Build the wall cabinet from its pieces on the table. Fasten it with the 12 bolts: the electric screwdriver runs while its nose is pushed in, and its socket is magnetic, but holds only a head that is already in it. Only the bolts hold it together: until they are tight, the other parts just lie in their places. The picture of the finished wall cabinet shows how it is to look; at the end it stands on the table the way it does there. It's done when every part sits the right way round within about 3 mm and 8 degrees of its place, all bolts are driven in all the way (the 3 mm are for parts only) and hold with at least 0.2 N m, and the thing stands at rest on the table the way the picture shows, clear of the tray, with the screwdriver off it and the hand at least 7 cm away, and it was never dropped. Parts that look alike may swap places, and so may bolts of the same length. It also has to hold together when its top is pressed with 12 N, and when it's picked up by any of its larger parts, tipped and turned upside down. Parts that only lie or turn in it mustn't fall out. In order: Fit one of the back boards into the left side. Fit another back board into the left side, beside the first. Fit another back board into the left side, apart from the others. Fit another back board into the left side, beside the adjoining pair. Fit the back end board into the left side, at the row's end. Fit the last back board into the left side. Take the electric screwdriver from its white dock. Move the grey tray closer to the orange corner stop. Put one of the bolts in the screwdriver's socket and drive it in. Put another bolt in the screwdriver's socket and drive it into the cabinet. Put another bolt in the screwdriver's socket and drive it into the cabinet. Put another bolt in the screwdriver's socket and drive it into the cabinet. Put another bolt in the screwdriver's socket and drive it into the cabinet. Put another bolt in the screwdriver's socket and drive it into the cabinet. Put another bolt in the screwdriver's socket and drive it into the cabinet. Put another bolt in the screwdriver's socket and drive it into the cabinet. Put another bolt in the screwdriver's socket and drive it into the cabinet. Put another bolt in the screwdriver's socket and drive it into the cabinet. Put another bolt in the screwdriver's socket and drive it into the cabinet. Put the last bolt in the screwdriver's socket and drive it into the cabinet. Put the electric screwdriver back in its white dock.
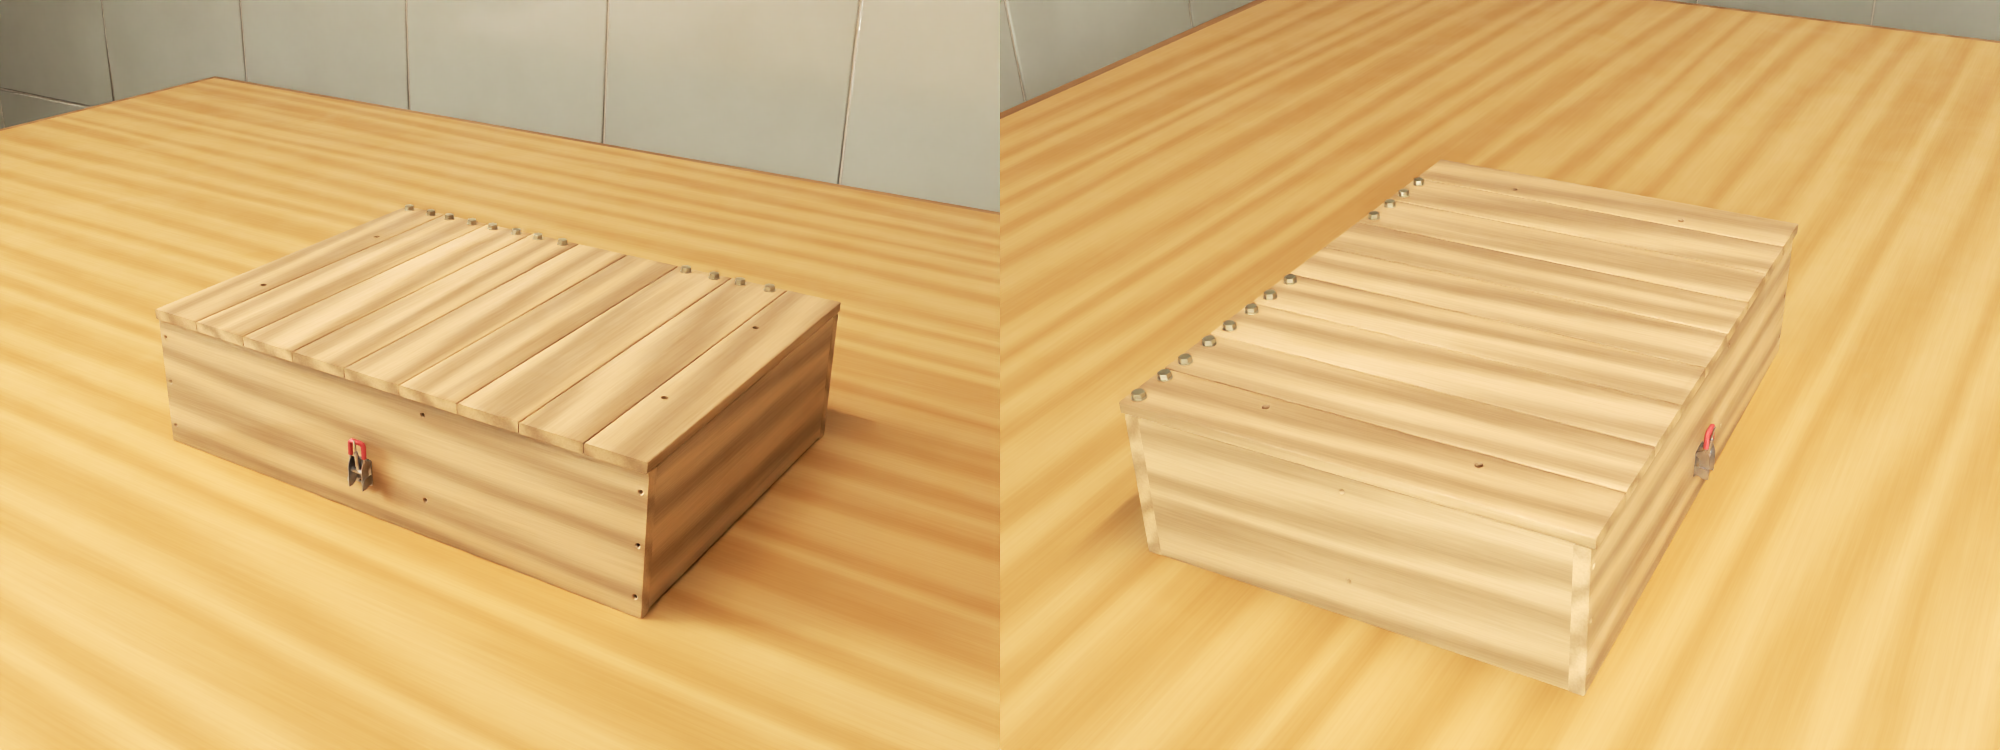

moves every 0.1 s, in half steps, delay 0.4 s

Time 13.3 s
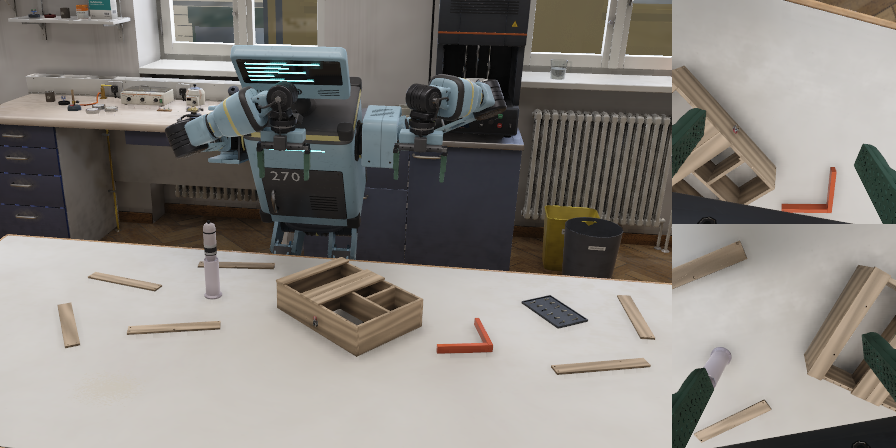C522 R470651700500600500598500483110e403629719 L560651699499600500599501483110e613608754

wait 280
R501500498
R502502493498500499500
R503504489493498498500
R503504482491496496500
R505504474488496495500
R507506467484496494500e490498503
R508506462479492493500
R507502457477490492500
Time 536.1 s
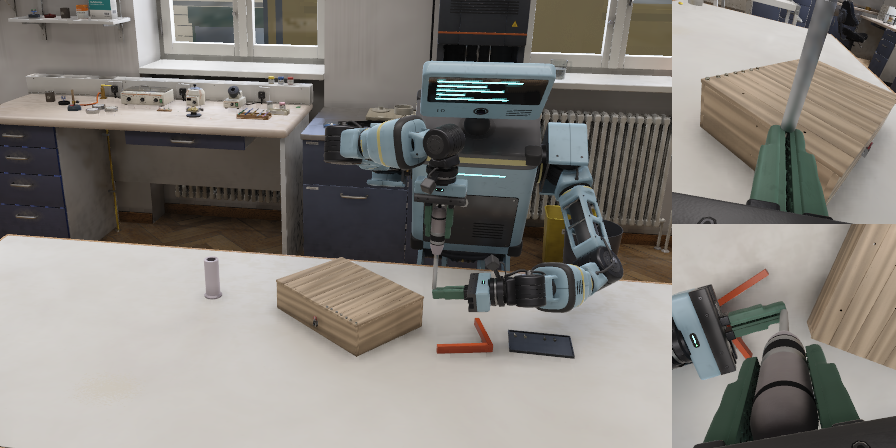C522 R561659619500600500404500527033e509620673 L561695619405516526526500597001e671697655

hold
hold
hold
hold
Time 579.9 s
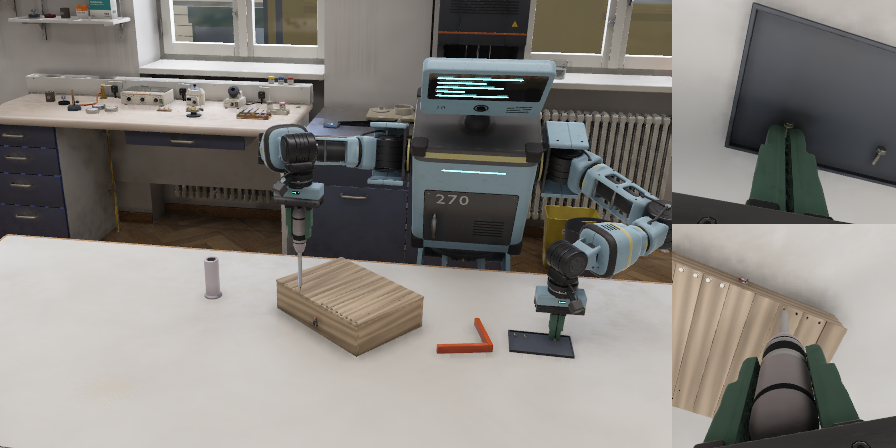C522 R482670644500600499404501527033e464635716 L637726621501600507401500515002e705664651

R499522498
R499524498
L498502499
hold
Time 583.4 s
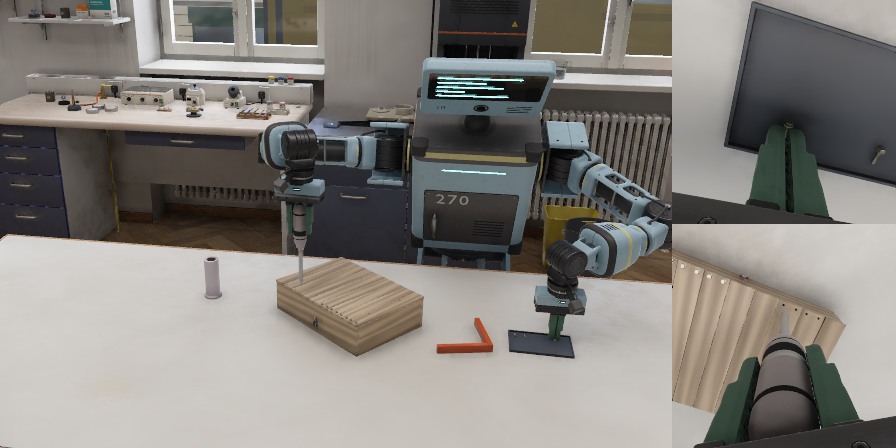C522 R482668645500600499404500527032e463635717 L636726621501600507401500515002e704664651

hold
hold
hold
hold
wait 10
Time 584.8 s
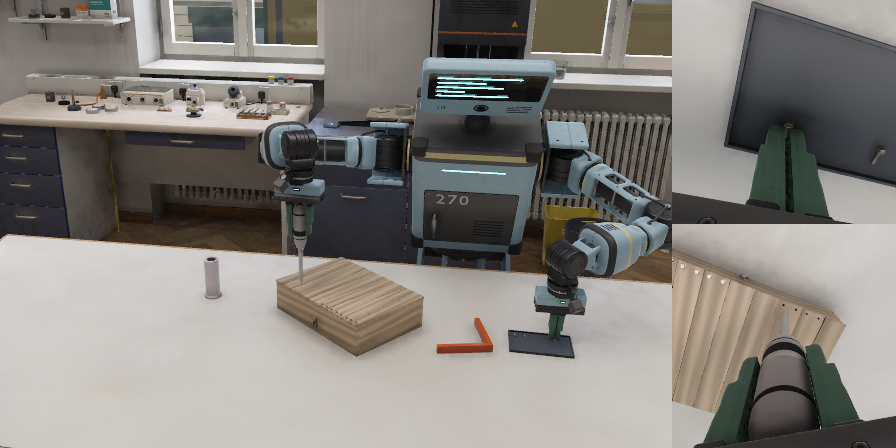C522 R482668645500600499404500527032e463635717 L636726621501600507401500515002e704664651

hold
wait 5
R500500500
R499504498
R498508494
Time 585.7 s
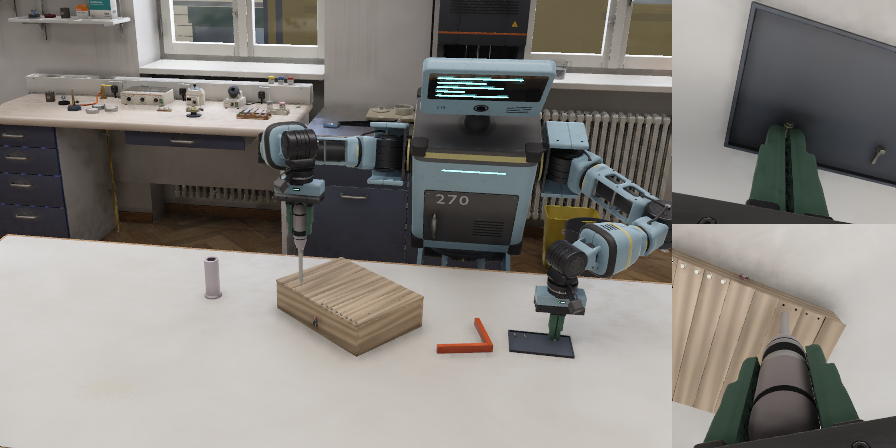C522 R482668645500600499404500527032e463635717 L636726621501600507401500515002e704664651

R498510494
R499510496
R497510497e499496502
R498510499 Le500500500
R499514498e499502502
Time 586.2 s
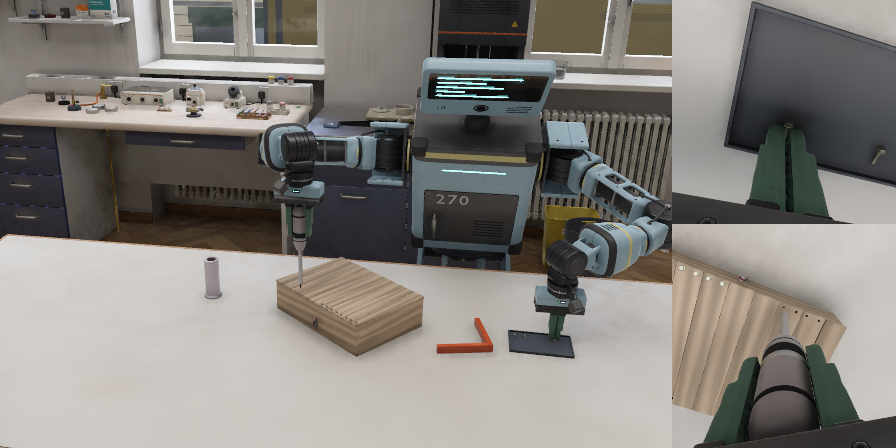C522 R482669644500600499404500527032e464636716 L636726621501600507401500515002e704664651

R501516502
R500518500
R500524500
R502522499
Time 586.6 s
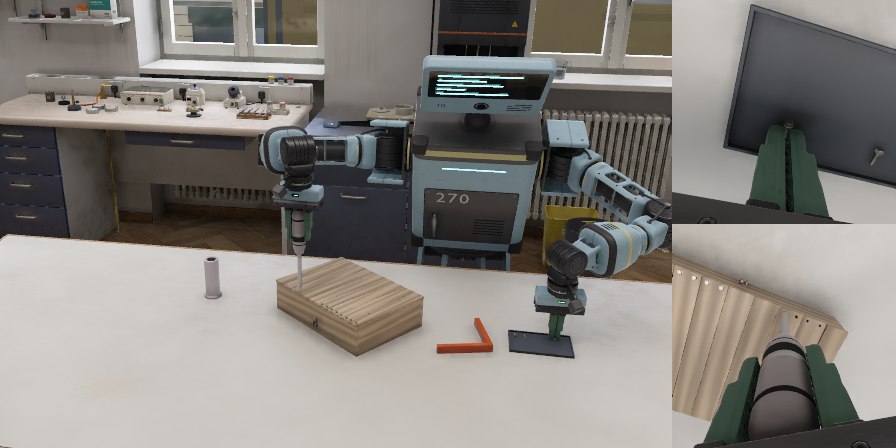C522 R482672644500600498404501527032e463636716 L636726620501600507401500515002e704663651

R502522499
hold
hold
hold
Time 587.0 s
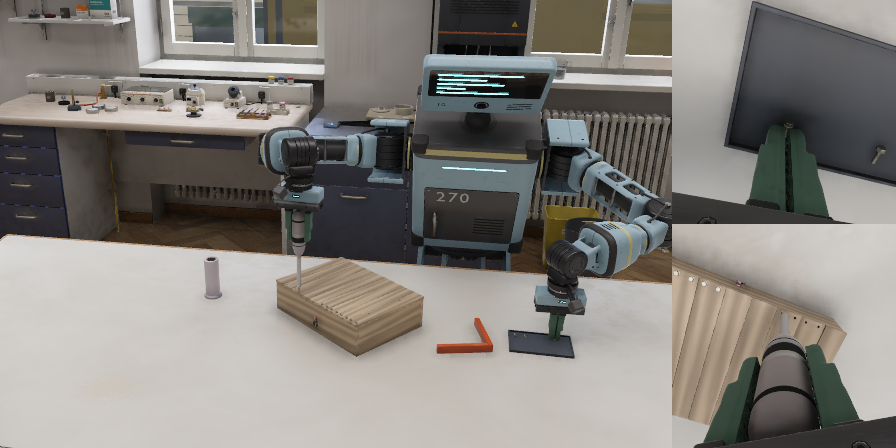C522 R482672644499600498404499527032e463636717 L637726621501600507401500515002e704663651

hold
hold
hold
hold
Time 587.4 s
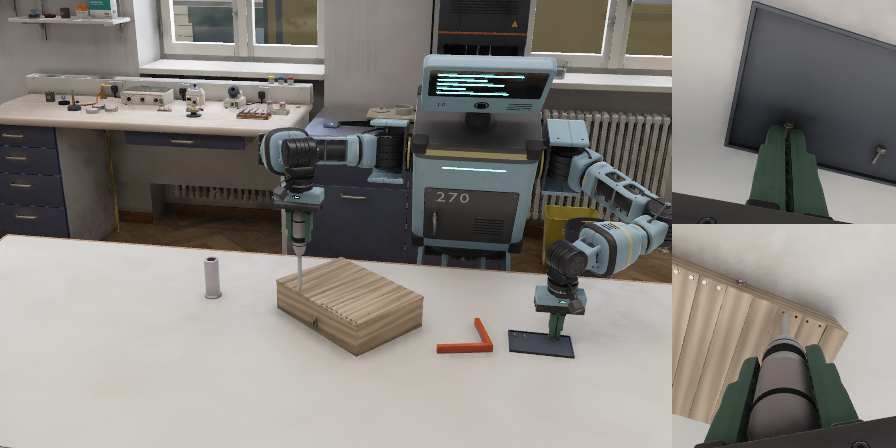C522 R482672644499600498404500527032e463636717 L637726621501600507401500515002e704663651

hold
hold
hold
hold
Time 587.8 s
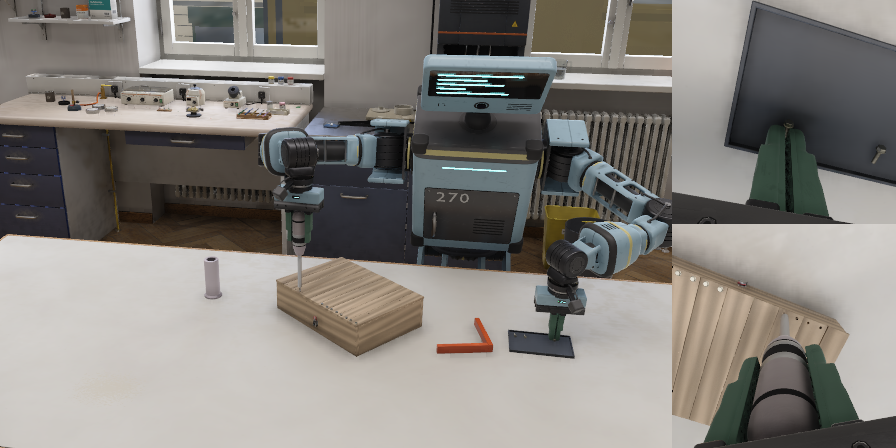C522 R482672644499600498404500527032e463636717 L637726621501600507401500515002e704663651

hold
hold
hold
hold
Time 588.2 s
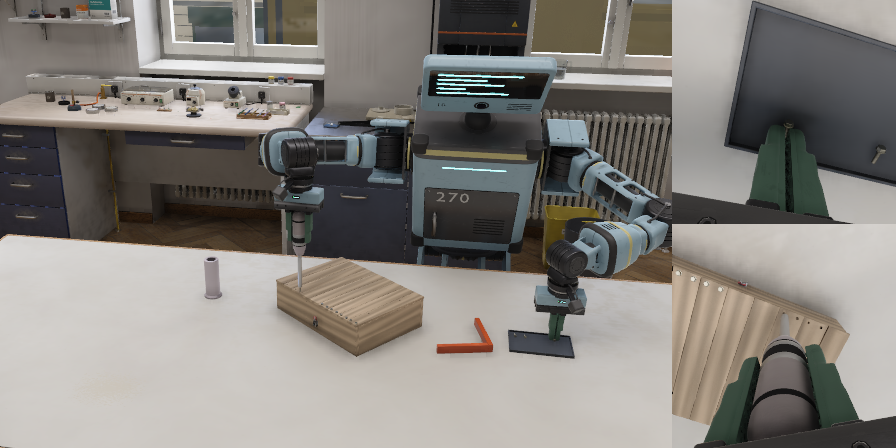C522 R482672644500600498404500527032e463636717 L637726621501600507401500515002e704663651

hold
hold
hold
hold
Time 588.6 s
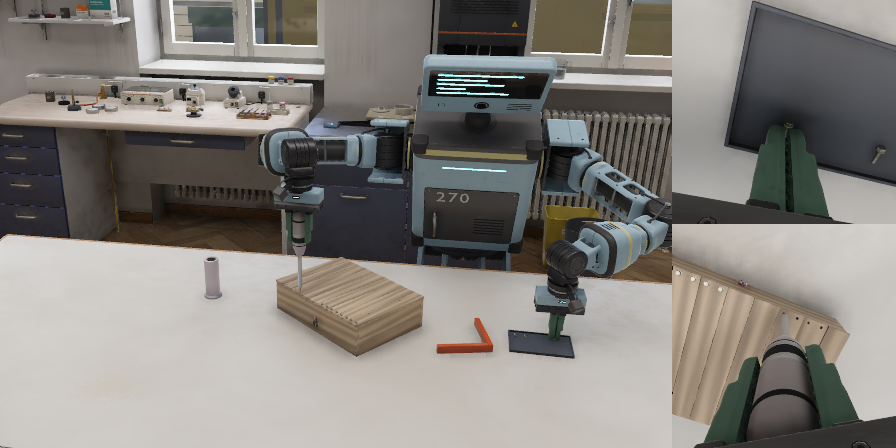C522 R482672644500600498404500527032e463636717 L637726621501600507401500515002e704663651

hold
hold
hold
hold
